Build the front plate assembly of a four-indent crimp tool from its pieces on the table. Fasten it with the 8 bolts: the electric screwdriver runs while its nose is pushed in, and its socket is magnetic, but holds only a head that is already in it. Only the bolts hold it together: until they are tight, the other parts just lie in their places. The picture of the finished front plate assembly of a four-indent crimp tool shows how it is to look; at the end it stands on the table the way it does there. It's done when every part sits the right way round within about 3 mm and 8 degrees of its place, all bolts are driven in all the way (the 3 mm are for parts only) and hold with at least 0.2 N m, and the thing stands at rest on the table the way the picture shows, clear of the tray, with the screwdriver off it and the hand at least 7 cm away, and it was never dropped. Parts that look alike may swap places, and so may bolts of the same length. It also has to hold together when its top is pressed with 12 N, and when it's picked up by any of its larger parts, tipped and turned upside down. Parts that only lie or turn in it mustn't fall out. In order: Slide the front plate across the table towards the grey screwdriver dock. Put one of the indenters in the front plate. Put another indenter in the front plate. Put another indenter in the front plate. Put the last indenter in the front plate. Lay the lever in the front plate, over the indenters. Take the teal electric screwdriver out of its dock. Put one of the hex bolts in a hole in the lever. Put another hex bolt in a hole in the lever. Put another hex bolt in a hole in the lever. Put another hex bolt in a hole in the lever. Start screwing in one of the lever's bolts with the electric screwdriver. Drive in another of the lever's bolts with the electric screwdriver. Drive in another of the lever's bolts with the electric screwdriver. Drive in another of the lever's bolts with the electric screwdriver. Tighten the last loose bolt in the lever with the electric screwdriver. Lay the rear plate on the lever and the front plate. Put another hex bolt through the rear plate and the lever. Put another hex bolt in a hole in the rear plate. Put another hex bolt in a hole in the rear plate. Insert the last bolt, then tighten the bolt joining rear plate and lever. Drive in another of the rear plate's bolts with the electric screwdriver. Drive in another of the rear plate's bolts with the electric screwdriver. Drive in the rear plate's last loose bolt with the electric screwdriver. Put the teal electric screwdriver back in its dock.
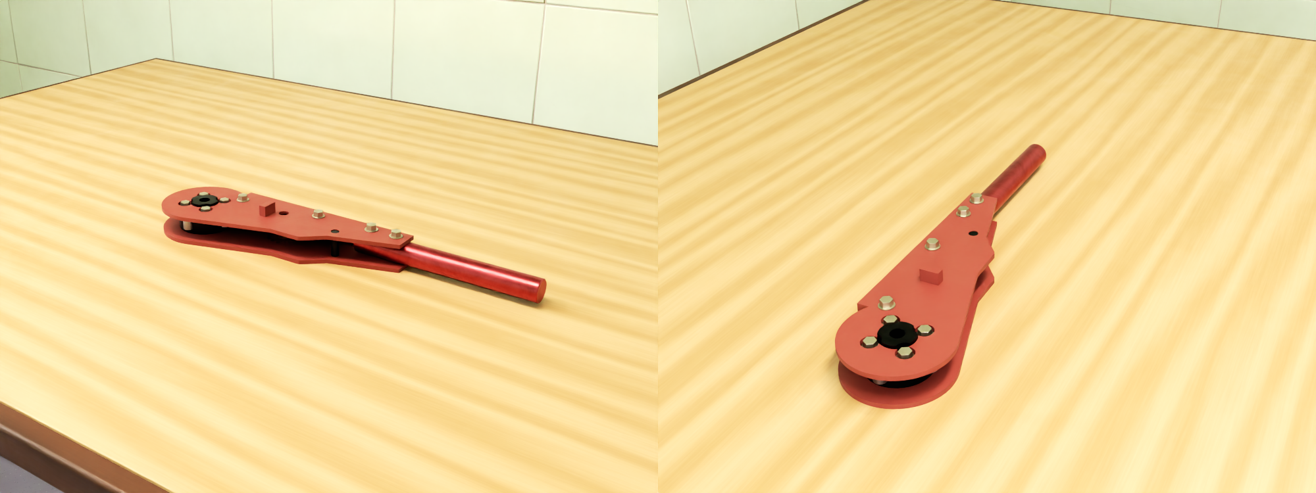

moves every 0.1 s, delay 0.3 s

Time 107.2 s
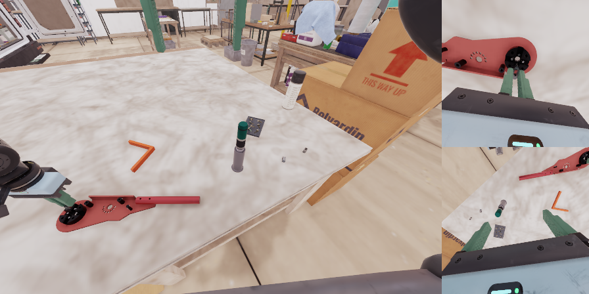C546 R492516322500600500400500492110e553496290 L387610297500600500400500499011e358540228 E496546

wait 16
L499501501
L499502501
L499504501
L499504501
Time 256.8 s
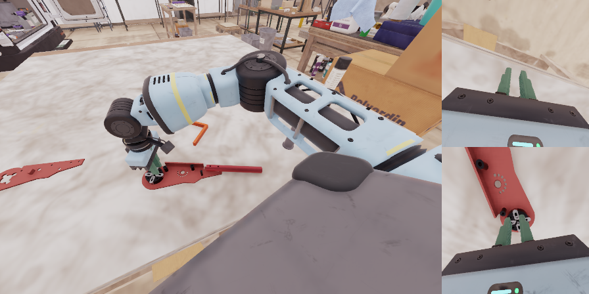C548 R447607319500600500495500400018e522537329 L374607222500600500414500449018e383542146 E465549

E615500
E625500
E617500
E593500
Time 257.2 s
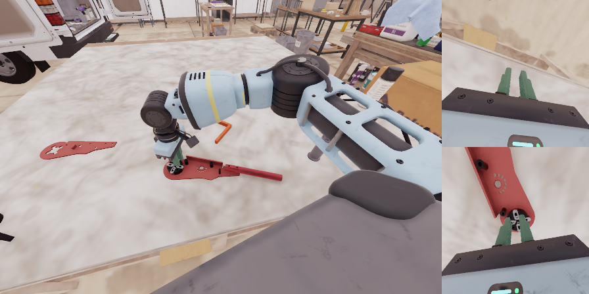C548 R470607329500600500471500404018e545537321 L375607253500600500404500471018e366542177 E479549

E558500
hold
hold
hold
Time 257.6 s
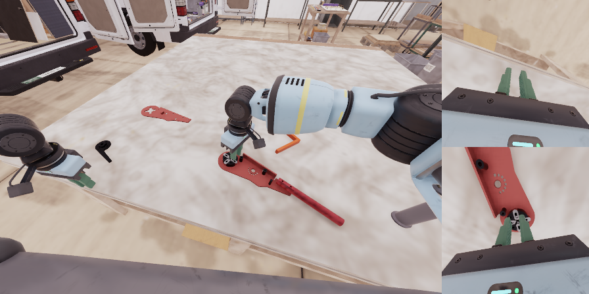C548 R518607333500600500430500428018e581537291 L399607309500600500402500519018e356542246 E506549

hold
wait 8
R502499500 L500499500500498500500
R508495499 L500497500500492500500
R516492497 L499496503500487500503
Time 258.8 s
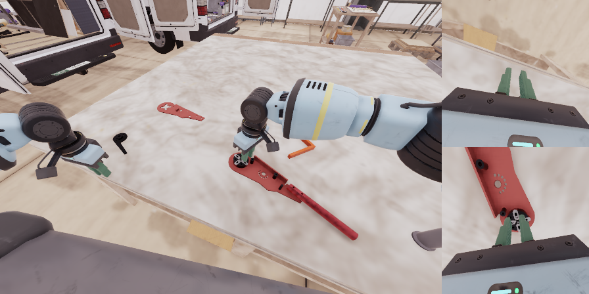C548 R525607332500600500426500433018e585537286 L404607315500600500403500525018e357542255 E510549

R528492494 L495495515500484500500
R538494493e532492486 L491496527500483500505
R544493493 L488499536500484500500
R545492493 L485501541500486500505
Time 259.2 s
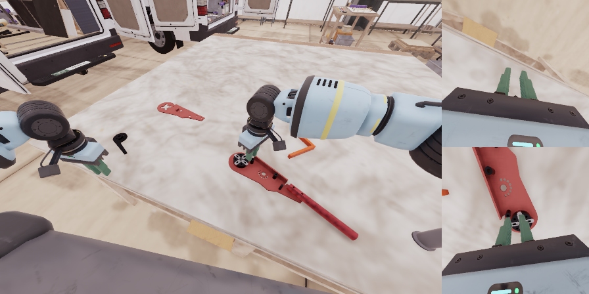C548 R530605331500600500426500433018e588536285 L404606316500600500401500511021e357542255 E510549

R545493491 L485501544500487500500
R544493490e532494478 L485500545500487500504
R544493490 L485500544501487500500e517499529
R544494491 L485500543501487501505
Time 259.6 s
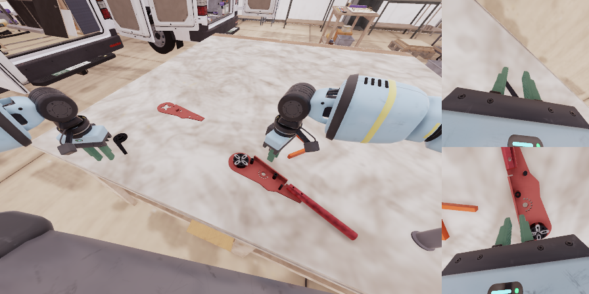C548 R548602328500600500426500433018e603533278 L398606332500600499401500488030e361541264 E510549

R544493491 L485499545501487501500
R544497490 L486501544500487501504
R541495492 L487499543501488500500
R536495493 L488501537501490500500
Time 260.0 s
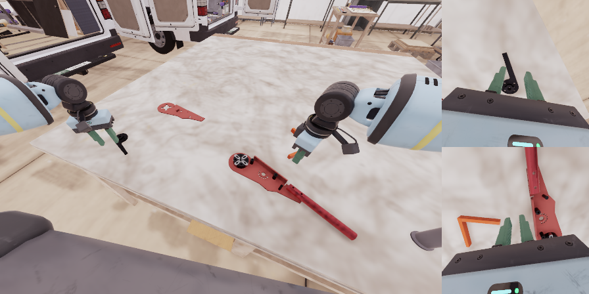C548 R568600323500600501426500433018e617531267 L392607352500600499405500469039e369541277 E510549

R528496495 L492506523501493501500
R519497497 L496511511
R509499498 L498508504
L499503501500500500500
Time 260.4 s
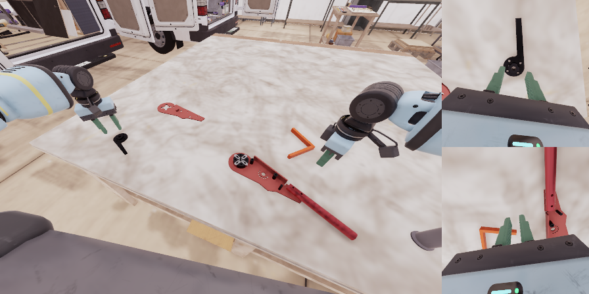C548 R584598320500600500426500433018e626532257 L387607368501600499412500453043e381543291 E510549

hold
hold
hold
hold
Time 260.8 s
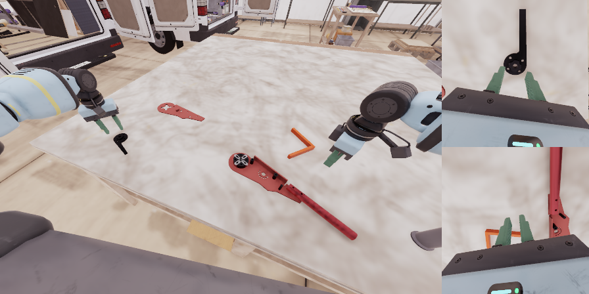C548 R588597319500600500426500433018e628532254 L386609370500600499412500452043e384544293 E510549

hold
hold
R500500500500500501500
hold
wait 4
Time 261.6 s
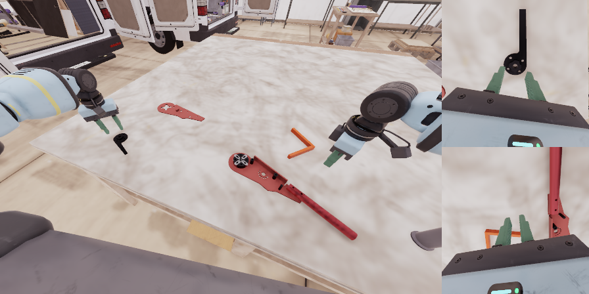C548 R588597319499600500426500433018e629533254 L386609370500600500412500452043e384544293 E510549

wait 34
L500504500
L500513501e502502502
Re499497501 L500518501
L500517501
L500514501
L499515499
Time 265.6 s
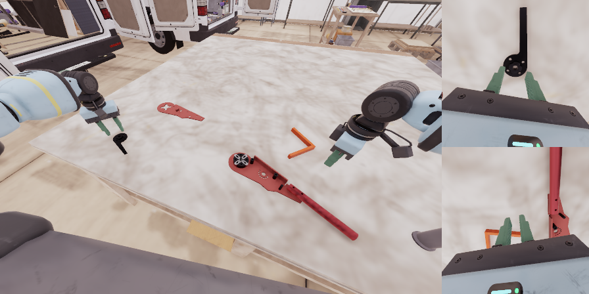C548 R588597319499600500426500433018e629532254 L386612370500600499412500452043e385544294 E510549

L500509501
hold
hold
hold
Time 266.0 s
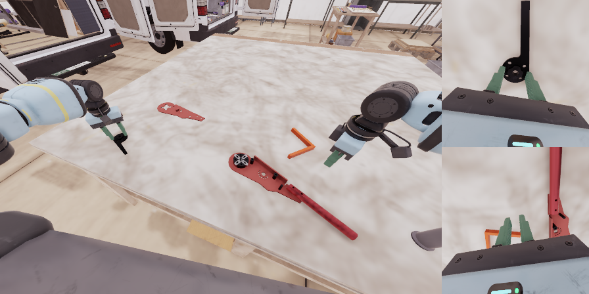C548 R588597319499600500426500433018e628532254 L386619370500600499412500452043e386547295 E510549

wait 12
L500500500500500500460
L500500500500500500460
L500500500500500500460
hold
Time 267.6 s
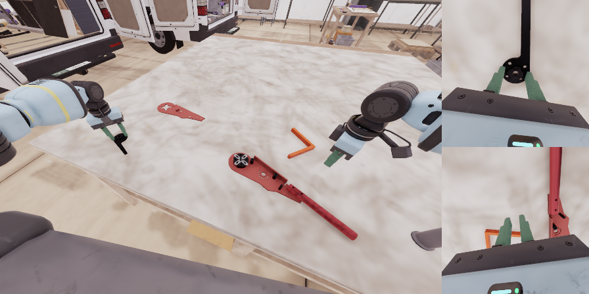C548 R588597319499600500426500433018e628531254 L386619370500600500412500452043e386548295 E510549

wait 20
L500498500
L500489500
L500477499
L504465499
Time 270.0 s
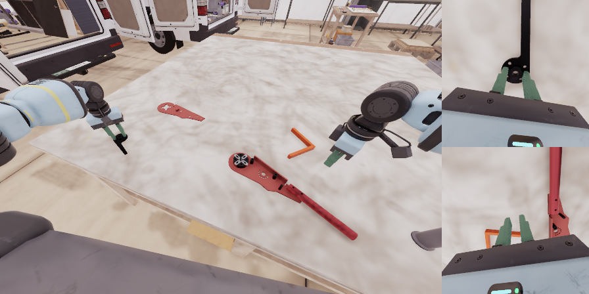C548 R588597319499600500426500433018e628531254 L386619370500600499412500452031e387548295 E510549

L512463498
L527472494500499500500
L539485491500498500500
L545493490500497500500
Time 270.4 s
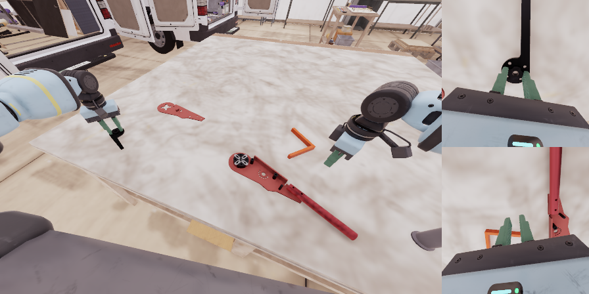C548 R588597319499600500426500433018e628531254 L388609370500600500412500452031e385544294 E510549

L546498489e502495502
L547499488499498499500
L547499487499497499500
L548498487
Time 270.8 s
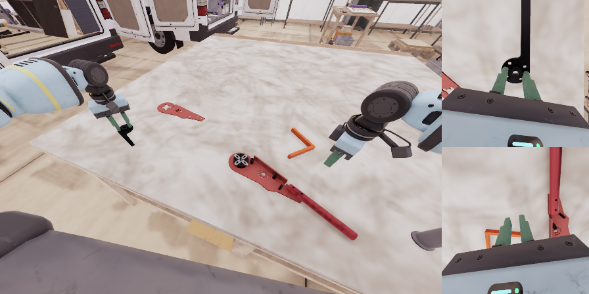C548 R588597319499600500426500433018e628531254 L404603366499600500414500449031e383540292 E510549

L548499487500498500500e511497508
L548499488500497500500
L548500488
L548501488500498500500e518498512
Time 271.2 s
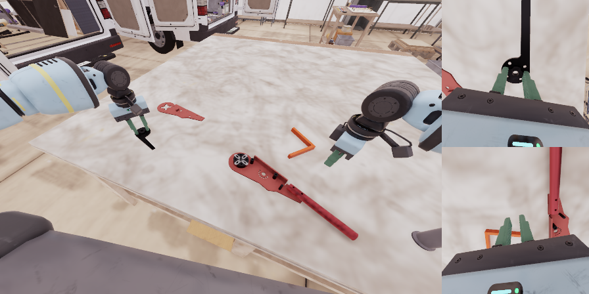C548 R588597319499600500426500433018e628532254 L427603360500600500416499446031e386539295 E510549

L548499488500498499500
L548499488500498499500
L547500487500498500500e525498513
Re500502500 L547500487500497500500
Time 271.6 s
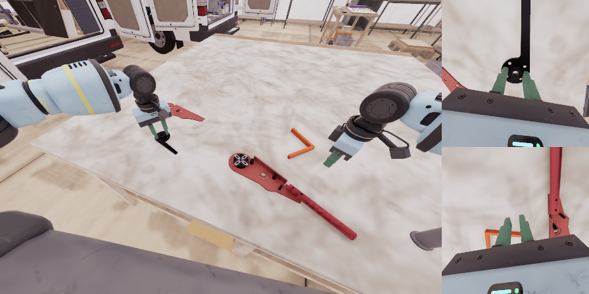C548 R588598319499600500426500433018e628532254 L448603355500600500418500443031e394538300 E510549

L547500488
L546500488499498500500e530499512
R500498501 L545497489500498500500
L543499489500497500500
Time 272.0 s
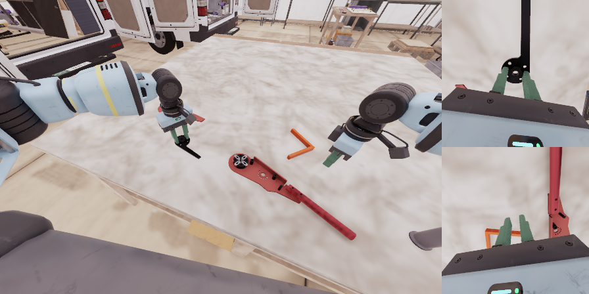C548 R588598319500600500426500433018e628532254 L466604350499600500420500440031e402539305 E510549

L544500488
L545500487500498499500e535499507
L547500487500498499500
L548500488500497500500
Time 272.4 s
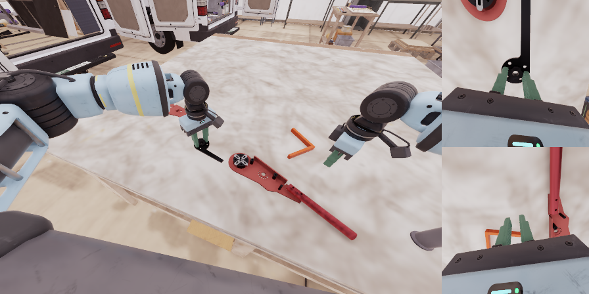C548 R588598319499600500426500433018e628532254 L485603345499600500422499437031e416538309 E510549

L547502487e541501503
Re500501500 L545500488500498499500
L539500490500498499500
L528505494
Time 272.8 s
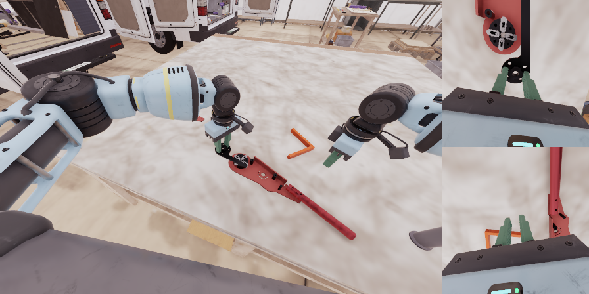C548 R588598320500600500426500433018e628532254 L506604339499600499424499435031e432539312 E510549

L514518495500499500500
L506519499
L503516500
hold
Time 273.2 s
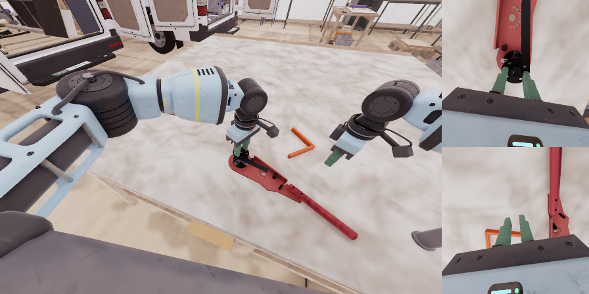C548 R588597319499600500426500433018e628531254 L520605335500600499426499433031e447539311 E510549

L500502500
hold
L499500500
hold
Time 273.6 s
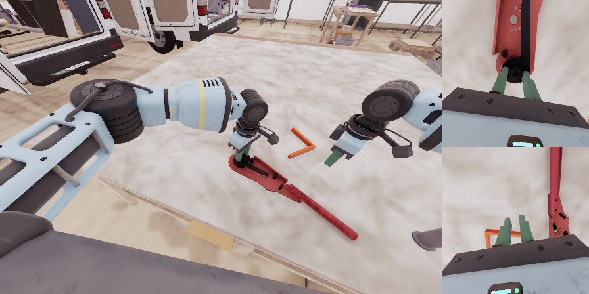C548 R588597319499600500426500433018e628531254 L521611335500600500426500433031e449543311 E510549

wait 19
L500501501500500501500
L500503502501501501500
L499504502
L499504501
